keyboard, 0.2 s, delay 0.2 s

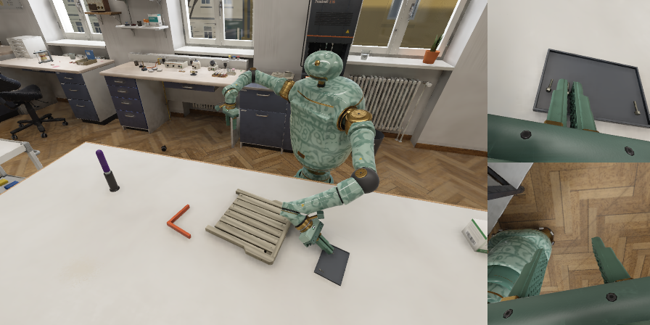R -78 672 1335, 0 100 0, -62 1 78, 58. L 336 805 540, 71 53 -47, -55 0 -83, 6. Base. Camera 823, 0 58 81, 100 0 0

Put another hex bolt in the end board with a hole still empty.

L> a2 r8 x6
